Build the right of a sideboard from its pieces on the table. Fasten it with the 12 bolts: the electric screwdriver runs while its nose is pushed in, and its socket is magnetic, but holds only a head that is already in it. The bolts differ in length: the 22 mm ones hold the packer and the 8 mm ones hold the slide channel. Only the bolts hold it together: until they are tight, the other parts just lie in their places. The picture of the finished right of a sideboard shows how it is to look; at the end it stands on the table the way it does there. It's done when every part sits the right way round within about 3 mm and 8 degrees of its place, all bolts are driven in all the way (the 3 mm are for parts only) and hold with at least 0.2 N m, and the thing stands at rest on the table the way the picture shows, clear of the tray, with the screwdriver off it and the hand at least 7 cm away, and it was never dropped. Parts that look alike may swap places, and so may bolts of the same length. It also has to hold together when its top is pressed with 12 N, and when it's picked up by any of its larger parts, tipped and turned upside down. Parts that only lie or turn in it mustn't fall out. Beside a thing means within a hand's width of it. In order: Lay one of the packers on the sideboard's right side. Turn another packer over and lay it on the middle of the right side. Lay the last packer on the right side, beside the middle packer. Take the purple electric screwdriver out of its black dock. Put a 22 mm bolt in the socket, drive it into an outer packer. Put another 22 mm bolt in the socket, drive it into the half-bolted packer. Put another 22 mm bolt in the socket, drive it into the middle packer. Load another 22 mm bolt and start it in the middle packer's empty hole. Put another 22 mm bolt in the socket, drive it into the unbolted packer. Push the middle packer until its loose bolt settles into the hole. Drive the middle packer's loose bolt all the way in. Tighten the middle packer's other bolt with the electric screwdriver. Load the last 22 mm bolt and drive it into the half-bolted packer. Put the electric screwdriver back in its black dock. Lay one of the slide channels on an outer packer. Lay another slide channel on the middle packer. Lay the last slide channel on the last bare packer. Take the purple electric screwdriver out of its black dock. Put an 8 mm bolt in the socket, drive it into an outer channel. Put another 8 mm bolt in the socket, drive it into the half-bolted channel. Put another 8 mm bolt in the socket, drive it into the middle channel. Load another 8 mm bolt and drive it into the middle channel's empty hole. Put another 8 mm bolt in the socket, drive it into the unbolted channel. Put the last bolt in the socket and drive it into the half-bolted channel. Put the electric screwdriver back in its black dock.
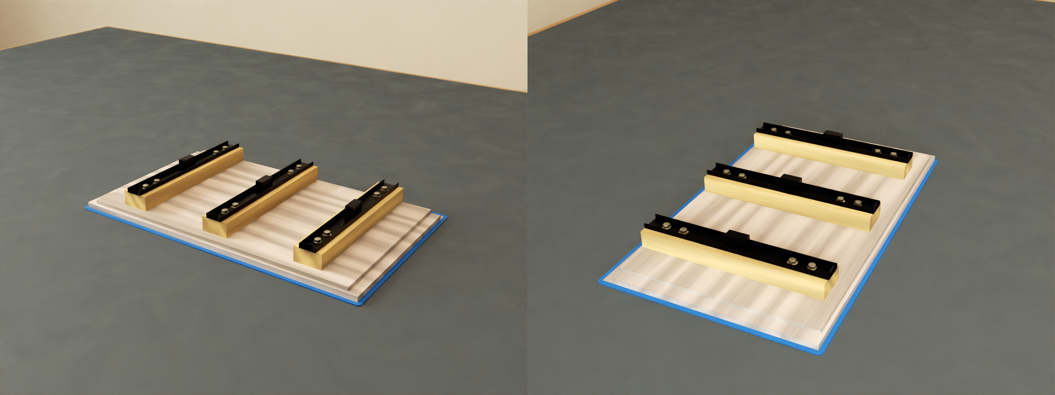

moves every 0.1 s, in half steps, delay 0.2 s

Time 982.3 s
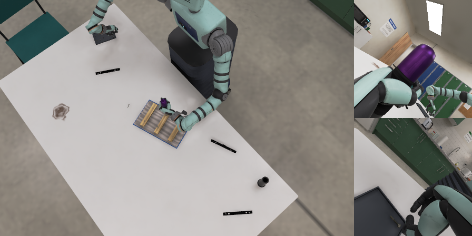C570 R365969577507600503588492548001t514529591i515550592m505537562e387887602 L455930439486489598598514515000t531448587i516472562m505473562e540944450

Li500490480
hold
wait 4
Li501490479
hold
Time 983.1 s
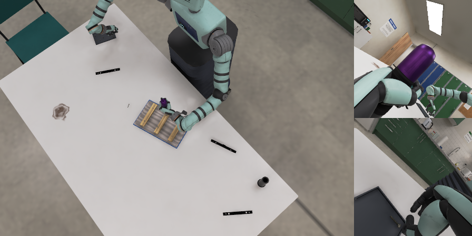C570 R365969577507600503588492548001t514529591i515550592m505537562e387887602 L455930439486489598598514515000t531448587i516472562m505473562e540944450

hold
hold
hold
hold
hold
hold
hold
hold
hold
Li502490479
hold
hold
hold
hold
hold
hold
hold
Li501490479
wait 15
Li500490480
hold
hold
hold
hold
hold
Li501490479
hold
hold
hold
hold
hold
hold
hold
hold
hold
Li502490479
hold
hold
hold
hold
hold
hold
hold
hold
Li501490479
L502498499501498502500
L499498498501488502500
L496498500500480500500
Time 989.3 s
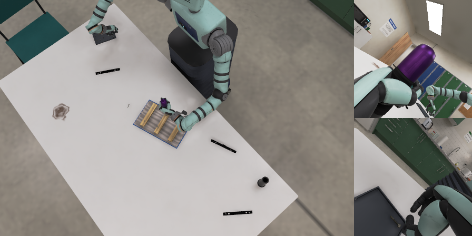C570 R365969577507600503588492548001t514529591i515550592m505537562e387887602 L455930439486489598598514515000t531448587i516472562m505473562e540944450

L495498498500478500500
L496498498501478502500
L496498498501476502500
L495498498501476502500
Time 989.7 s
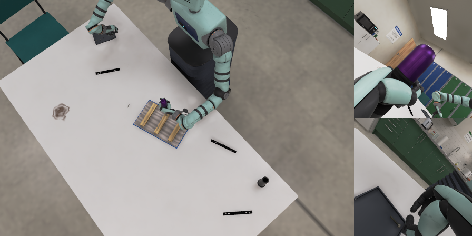C570 R365969577507600503588492548001t514529591i515550592m505537562e387887602 L454930438472489595595514529000t531448587i516472562m505473562e543948455

L496498498500478500500
L498498497500480500500
L499496498
hold
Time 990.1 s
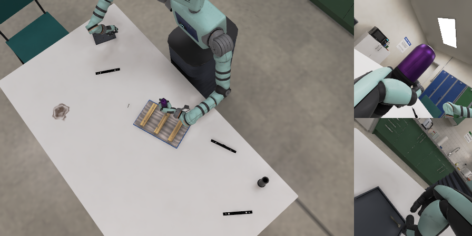C570 R365969577507600503588492548001t514529591i515550592m505537562e387887602 L452930437456489589588514545000t531448587i516472562m505473562e546951461

L503498501501500502500
L503498501
hold
hold
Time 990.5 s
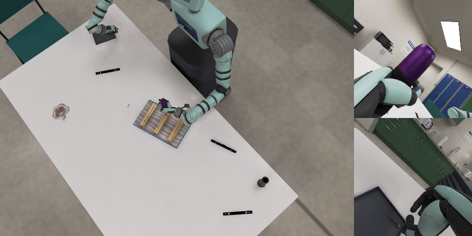C570 R365969577507600503588492548001t514529591i515550592m505537562e387887602 L452930437454488588587515547000t531448587i516472562m505473561e546952462

Li500490480
hold
Le513492486
hold
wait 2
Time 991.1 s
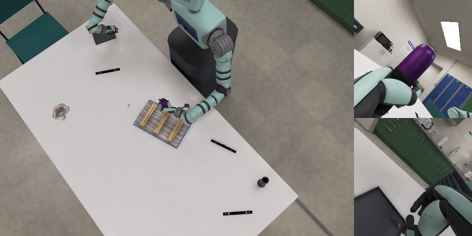C570 R365969577507600503588492548001t515529591i515550592m505537562e387887602 L451930437454488588587515547000t531448587i516472562m505473561e547951461

Li501490479
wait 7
Li502490479
hold
Lm500489486
hold
hold
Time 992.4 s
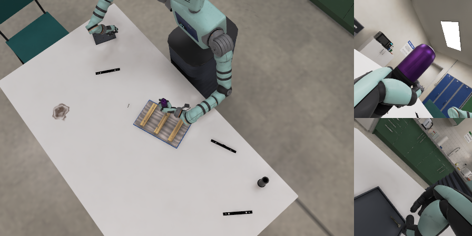C570 R365969577507600503588492548001t514529591i515550592m505537562e387887602 L452930437454488588587515547000t531448587i516472562m505473562e547951460

hold
hold
hold
Lm500490485
hold
hold
Li501490480
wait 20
Li500490479
hold
hold
hold
hold
Li501490479m500490484
L502498499500498500500
L499498498501490502500
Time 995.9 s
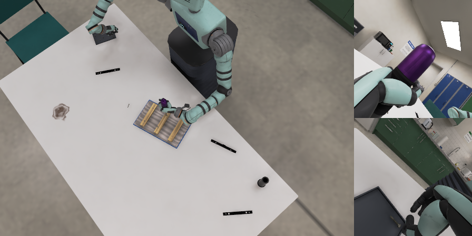C570 R365969577507600503588492548001t514529591i515550592m505537562e387887602 L452930437454488588587514547000t531448587i516472562m505473562e547951460

L496498498501480502500
L496498498500478500500
L498496497500478500500
L497498495501476502500
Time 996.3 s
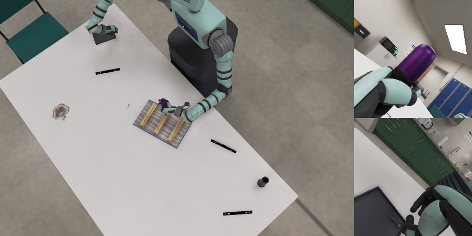C570 R365969577507600503588492548001t515529591i515550592m505537562e387887602 L450930436444489582581514557000t531448587i516472562m505473561e549952464

L495498496499476503500
L496498498500478500500
L498498497500478500500i502490479m500490485
L497498495501478502500
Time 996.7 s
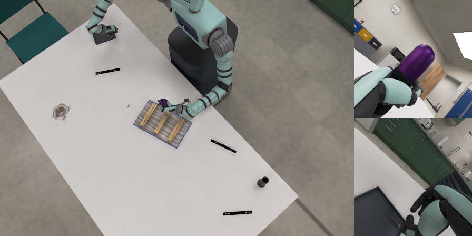C570 R365969577507600503588492548001t514529591i515550592m505537562e387887602 L449930435430489571569514571000t531448587i516472562m505473561e549955471

L497498495501478502500
hold
hold
hold
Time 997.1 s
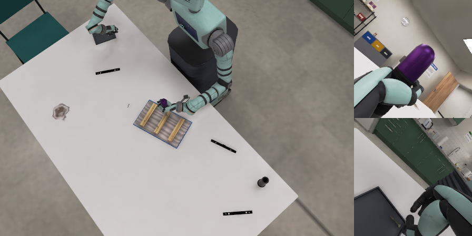C570 R365969577507600503588492548001t514529591i515550592m505537562e387887602 L448930433421488561559514579000t531448587i516472562m505473561e549957476

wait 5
Li501490480e519492480
hold
hold
hold
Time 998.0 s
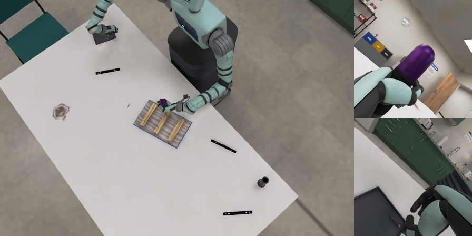C570 R365969577507600503588492548001t514529591i515550592m505537562e387887602 L448930433421489561559514579000t531448587i516472562m505473561e552955473

hold
hold
hold
hold
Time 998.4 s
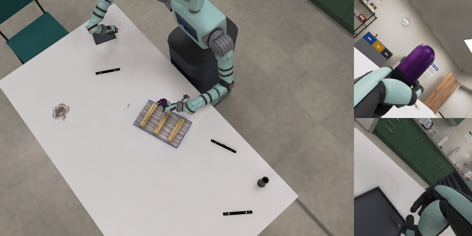C570 R365969577507600503588492548001t514529591i515550592m505537562e387887602 L448930433421488561559514579000t531448587i516472562m505473561e552955473

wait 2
L502496499
L502494499500498500500
L503490501
L503486501
L503480501
L504476502
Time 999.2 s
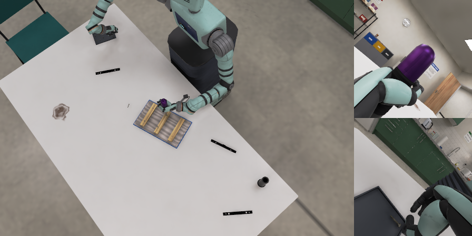C570 R365969577507600504588492548001t514529591i515550592m505537562e387887602 L448929433421488560558514580000t531448587i516472562m505473561e552955473

L503480501
hold
hold
hold
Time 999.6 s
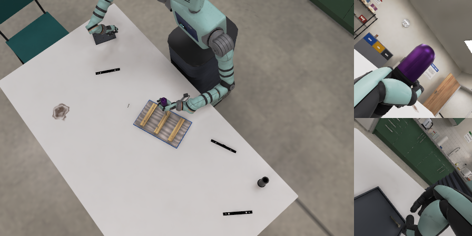C570 R365969577507600503588492548001t514529591i515550592m505537562e387887602 L448926433421488560558514580000t531448587i516472562m505473561e553955471

hold
hold
hold
hold
hold
hold
hold
hold
hold
hold
hold
hold
Lm500489486
hold
hold
hold
hold
Lm500490485
Li501490479
hold
hold
hold
hold
hold
hold
hold
hold
hold
hold
hold
hold
hold
hold
hold
hold
hold
hold
hold
hold
hold
hold
hold
hold
hold
hold
hold
hold
hold
hold
Li502490480
Lm500490484
hold
hold
hold
hold
hold
hold
hold
Lm500490485
hold
hold
hold
Li501490479
hold
hold
hold
hold
hold
hold
hold
hold
hold
hold
hold
hold
hold
hold
hold
hold
Li501490480
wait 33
Li502490479
hold
R500504500499492503500
R494516501499478503500 Lm500489486
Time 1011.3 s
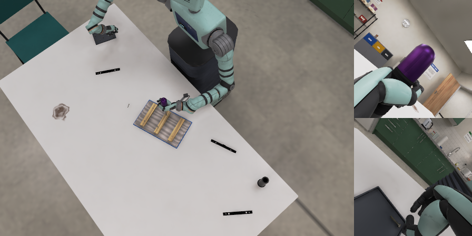C570 R365969577507600503588492548001t514529591i515550592m505537562e387887602 L448926433421488560558514580000t531448587i516472562m505473561e553955471

R491522500500472500500
R491522500500476500500
R494520501499484503500 L501496502
R498516501499492503500
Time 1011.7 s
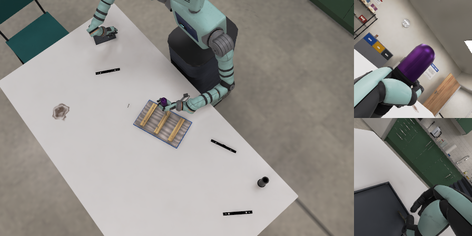C570 R363974577506600504578493562001t514529591i515550592m505537562e386890598 L448927433421488560558514580000t531448587i516472562m505473562e553955471

R501510502
R503502501500500500500
hold
hold
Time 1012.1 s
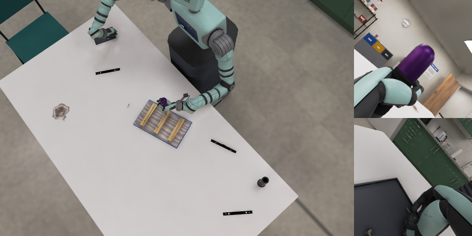C570 R362977577505600504576494565001t514529591i515549591m505537562e386891597 L448926433421488560558514580000t531448587i516472562m505473562e553955471

Rt500504500i500496501 Li501490480m500490485
hold
Rt500504500i500496500
Rt500504500i500496500
Rt500504500
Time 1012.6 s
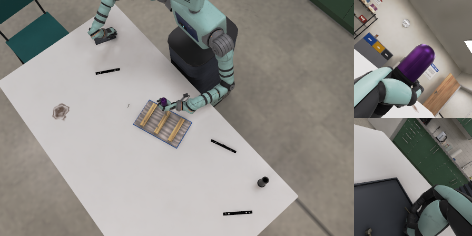C570 R362977576505600504576493565000t515532591i516545592m505537562e386892597 L448926433421488560558514580000t531448587i516472562m505473562e553955471

Rt500500499i500498499
Rt501501498i501497498m500500497
hold
Rt501503498i501496498
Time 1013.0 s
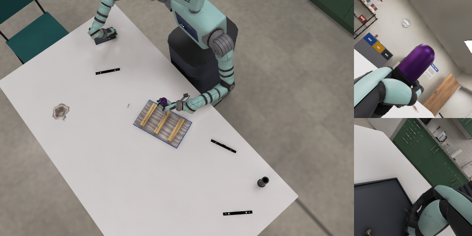C570 R362977577505600504576494565000t515533590i516544592m505537562e386892597 L448926433421488560558514580000t531448587i516472562m505473562e553955471

Rt500503499i500497499m500500497
hold
Rm500500497
hold
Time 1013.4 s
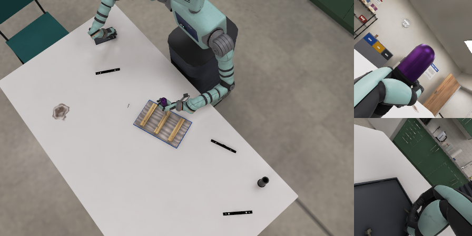C570 R362977576505600504576494565000t515533590i516544591m505537558e386892597 L448926433421488560558514580000t531448587i516472562m505473562e553955471

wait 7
R504498502t500502500 L503490501
R503494501498500501500 L503482501
R511482482493504504500i500498499m500500501 L500476504499502498500
R523470459489510509500 L496472509499504498500
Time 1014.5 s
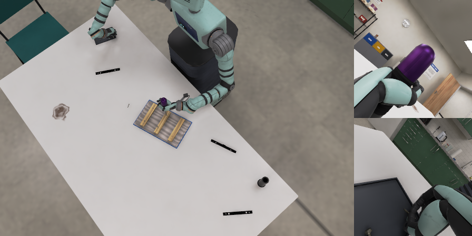C570 R362977577505600504576494565000t515533590i516544592m505537556e386891597 L448926433421488560558514580000t531448587i516472562m505473562e553955471

R534470435490514506500 L494466510499508498500
R541476415493516499500t500501499m500500501 L492462514497510499500m500490484
R543482405493518495500 L482464522497514499500
R541484406493520495500m500500501 L472464532498520497500
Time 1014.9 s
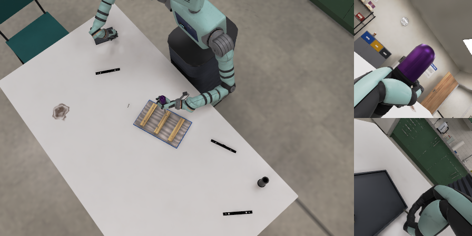C570 R367972565501600497581501559000t515533591i516544592m505537557e386889598 L446919435423489563562514577000t531448587i516472562m505473562e554952464

R540482408493520495500 L471462537498524497500
R540480408493518495500m500500501 L471460542496526498500
R541478410491518496500 L469460543496526498500
R542478412488518495500 L469462543496524498500
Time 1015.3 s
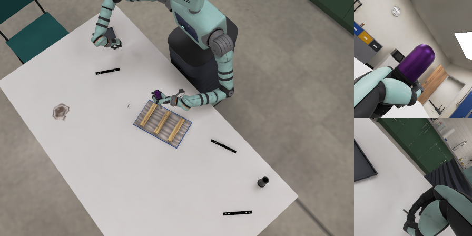C570 R376969544503600492588501547000t515533590i516544592m505536558e385892589 L440912443434490575573514566000t531448587i516472562m505473561e548948455

R541478415483516494500 L469462543496524498500
R537474419475514493500 L467462544496526498500
R534470426467512491500e502512492 L467462544495526496500m500490485
R532468431462510489500 L467460544495526496500
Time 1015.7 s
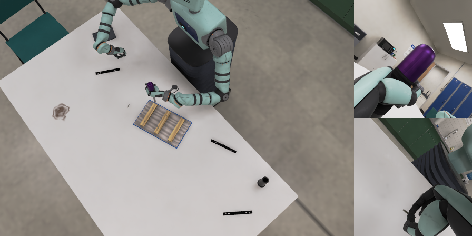C570 R385964523505598482594501535000t515533590i516544592m505536558e385896584 L433905453450492586585514551000t531448587i516472562m505473561e538943447

R531466432456508488500 L468460546496526498500
R531466432452506488500 L470460545496524498500
R532466434450506489500 L469460543496524498500i501490479
R529466438450508489500i500499499 L469460543496526498500
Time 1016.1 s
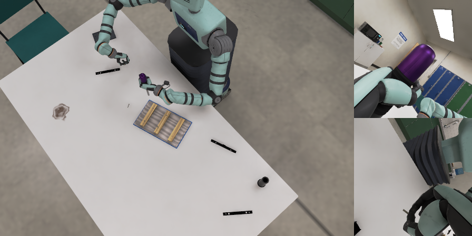C570 R392957506511588454596503528000t515533590i516543592m505536558e386900584 L425897463468495595594513532000t531448587i516472562m505473561e526936442

R529464438452508488500 L467460544496526498500
R531464437449506487500 L467462546496524498500
R533464436449506487500 L466464545495524498500
R534466435450508489500 L467462544496524500500
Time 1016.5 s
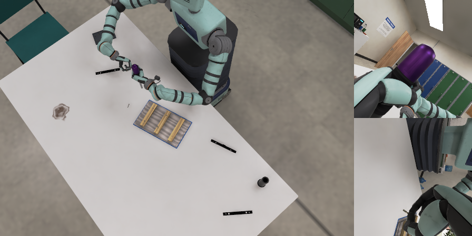C570 R398949490515565425597504522000t515533590i516543591m505536558e389909585 L418889473488497599599512513000t531448587i516472562m505473561e512929440

R535466432450508489500 L472464539497522499500
R534468430453508490500 L478468533496518498500
R528472440460506490500 L481472527496516498500
R522478458468506493500 L483476523497512499500
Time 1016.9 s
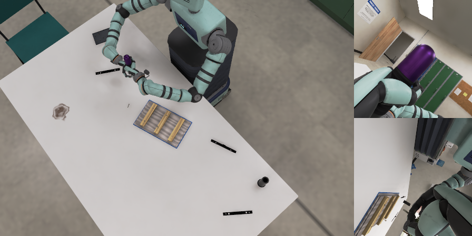C570 R406941474515532406599502516000t515534590i516543591m505536558e395921579 L411882482506499600599511494000t531448587i516472562m505473561e498920441

R512486477482504496500 L491484517498506501500
R506494494493502499500 L499492507498502501500
hold
hold
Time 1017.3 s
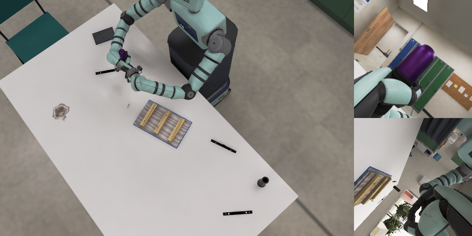C570 R409937466513513402599500513000t515534590i516543591m505536558e399926575 L408879486514500599599510486000t531448587i516472562m505473561e493917443

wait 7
Li502490480
hold
hold
hold
hold
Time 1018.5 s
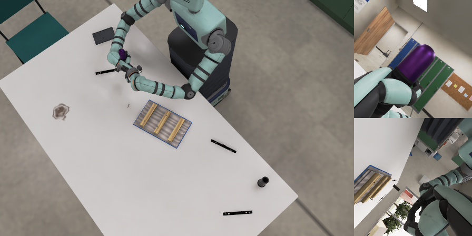C570 R409937466513513402599500513000t515534590i516543591m505536558e399926576 L408879486514500599599510486000t531448587i516472562m505473561e493917443

hold
Li501490480
hold
hold
hold
hold
hold
hold
hold
hold
hold
hold
hold
hold
hold
Lm500489486
hold
hold
hold
hold
hold
hold
hold
Lm500490485
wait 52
Lm500490484
hold
hold
hold
hold
Lm500490485
hold
hold
hold
hold
hold
hold
hold
hold
hold
hold
hold
hold
hold
hold
hold
hold
hold
hold
hold
hold
hold
hold
hold
hold
hold
hold
hold
hold
hold
Lm500489486
hold
hold
hold
hold
hold
hold
hold
Lm500490485
hold
hold
hold
hold
hold
hold
hold
L503498501498498501500
L503506498499492503500
L505516493501484506500
L506528490504476507500
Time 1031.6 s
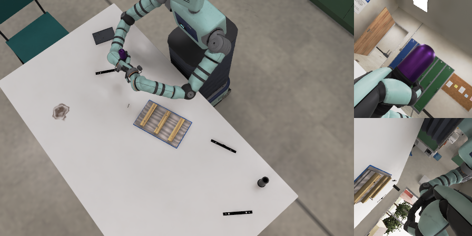C570 R409937466513513402599500513000t515534590i516543591m505536558e399926576 L408880485511500599599511489000t531448587i516472562m505473562e494918443

L506536490504472507500
L505536488505470509500
L503534489504472507500
L502528496500482504500
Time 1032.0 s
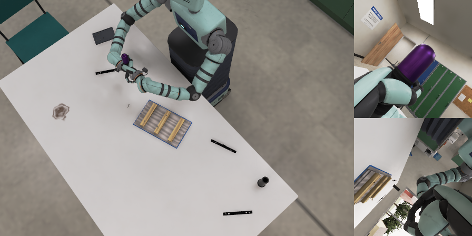C570 R409937466513513402599500513000t515534590i516543591m505536558e399926576 L408888482490496599598516510000t531448587i516472562m505473562e502929446

L502520499499492503500
L503514501
L503508501
hold
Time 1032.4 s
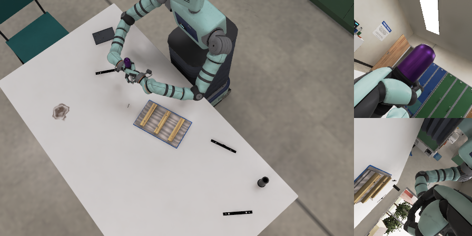C570 R409937466513513402599500513000t515534590i516543591m505536558e399926576 L408894481482494598596518519000t531448587i516472562m505473562e506934449

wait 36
Li502490481
hold
hold
hold
Lm500490484
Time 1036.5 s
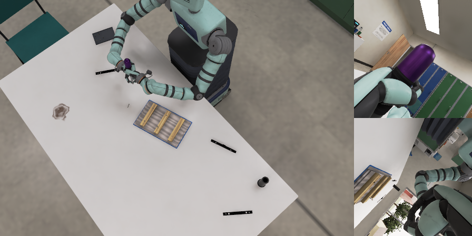C570 R409937466513513402599500513000t515534590i516543591m505536558e399926576 L408894481482494598596518519000t531447587i516472562m505473561e506935449

hold
hold
hold
hold
Lm500490485
hold
hold
hold
hold
Li501489481
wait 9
L501498502
L500500500
L500498500
hold
hold
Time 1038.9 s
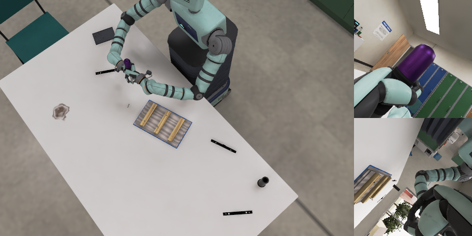C570 R409937466513513402599500513000t515534590i516543591m505536558e399926576 L407895481482494598596518519000t531447587i516472562m505473561e506935449

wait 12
Lm499489486
hold
hold
hold
Li502490480m500490485
hold
hold
hold
Lm500490485
hold
hold
hold
Lm501490485
hold
hold
L504496502
Lm500490485
Li501490480
L504494502
